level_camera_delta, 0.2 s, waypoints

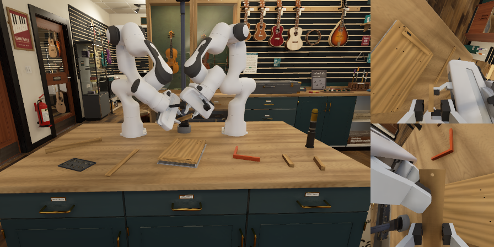R -33 258 1053, 69 64 35, -21 64 -74, 26. L 19 231 1034, -59 76 -27, -67 -65 -37, 23. Camera 463, 0 26 97, 100 1 0

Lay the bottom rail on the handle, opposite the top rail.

R500499500500500501474 L521483507500501497500
